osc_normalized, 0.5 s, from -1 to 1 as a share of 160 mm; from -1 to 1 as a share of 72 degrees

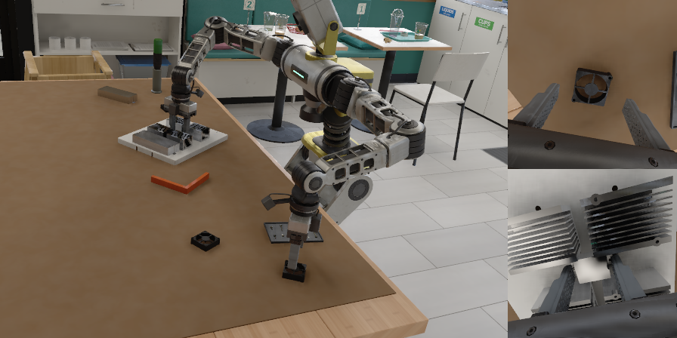R 422 -257 42, 0 -1 -100, -58 81 -1, 48. L 352 551 61, 0 0 -100, -59 -81 0, 84. Base. Camera 938 1499 818, -38 -81 -44, -92 38 11

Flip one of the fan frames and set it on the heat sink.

[-0.009, -0.002, 0.299, 0.000, 0.000, 0.000, 0.12, -0.015, 0.020, -0.251, 0.000, 0.003, 0.026, -0.22, 0.000, 0.000, 0.000]
